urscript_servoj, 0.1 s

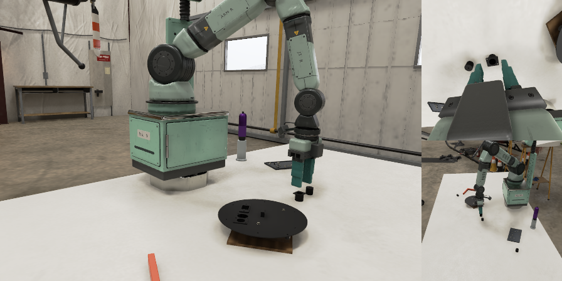R joints -31 49 -2 118 9 15 20, 351 175 821, -3 0 -100, 2 -100 0, 43. Camera 806 -572 1091, -74 65 -19, 66 75 2
servoj([-0.5453, 0.8577, -0.0297, 2.0555, 0.1504, 0.2561, 0.3569])
rq_move(138)

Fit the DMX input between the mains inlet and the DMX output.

servoj([-0.5610, 0.8633, -0.0374, 2.0713, 0.1525, 0.2128, 0.3649])
